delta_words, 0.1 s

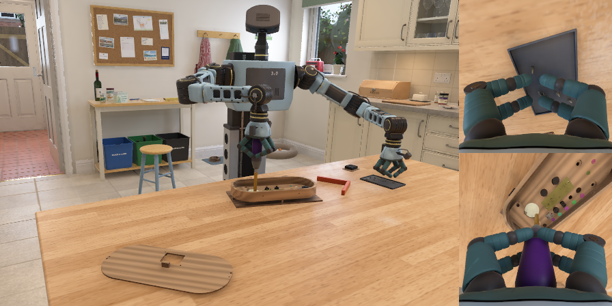R 99 322 1181, -2 100 0, 86 1 -51, 4, tips 19 -10 107, 19 10 107, -19 12 107, -19 -12 107. L 668 449 1399, 1 100 -2, -94 0 -34, 9, tips 19 12 109, 19 -12 109, -19 -12 109, -19 12 109. Base. Camera 1228, 1 25 97, 100 -2 0

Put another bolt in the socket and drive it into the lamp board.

R right 0 tipaway 0 close 4t500509493i500488490m500485488r500513488 L right 0 close 1t500499501i500500500m500500500r500500500 B500500500
